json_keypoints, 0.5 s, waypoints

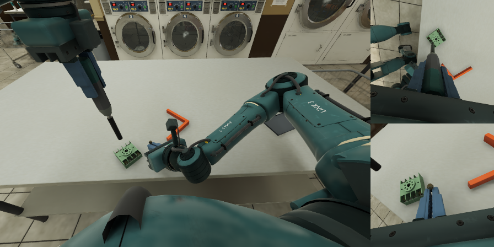R 398 -1 64, 74 41 -53, 39 -91 -16, 4. L 411 79 298, -1 -2 -100, 95 -32 0, 28. Base. Head -17 46. Camera 106 -24 456, 66 -21 -72, -30 -95 0
{"right": {"points": [308.5, -51.0, 126.7, 393.0, 9.4, 65.6, 402.3, -12.1, 61.8]}, "left": {"points": [412.3, 81.3, 418.1, 434.1, 71.1, 298.0, 388.2, 86.6, 298.2]}, "base": [0.0, 0.0, 0.000], "head": [-0.305, 0.801]}

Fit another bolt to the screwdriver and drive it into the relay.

{"right": {"points": [300.3, 13.7, 118.7, 386.7, 74.2, 60.5, 396.7, 56.4, 60.5]}, "left": {"points": [412.3, 81.4, 418.9, 420.6, 75.7, 298.9, 401.7, 82.2, 299.0]}, "base": [0.1, 0.1, 0.000]}
